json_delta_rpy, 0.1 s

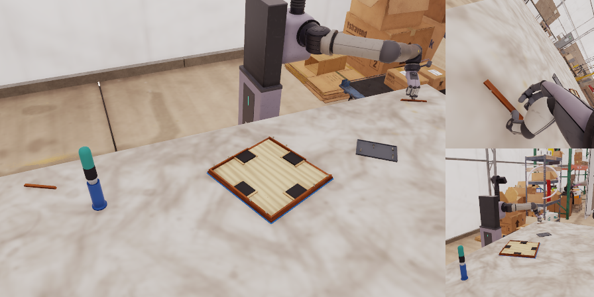R 479 -354 18, -1 1 -100, -45 -89 0, 10, tips 14 23 90, 15 56 92, 5 37 62, -8 34 55. Base. Camera -855 -1491 914, 28 74 -61, 94 -35 0

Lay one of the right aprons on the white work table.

{"arm": {"position": {"x": -11.1, "y": 4.9, "z": 0.9}}}
